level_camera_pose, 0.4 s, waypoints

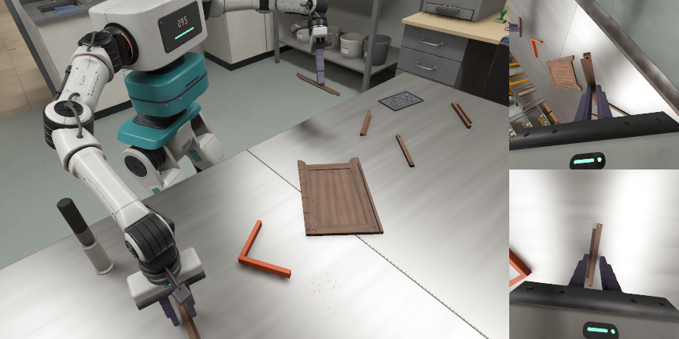R -207 675 350, -1 100 1, -88 0 -48, 27. L 189 532 1102, 0 80 -60, 5 60 80, 11. Base. Camera 703, -5 64 77, 100 8 0
R448669337499600501412500452027 L547633525500580440505560580011 B500500500

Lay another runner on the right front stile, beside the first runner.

R448671337499600500412499452027 L547633525500580440505560580000
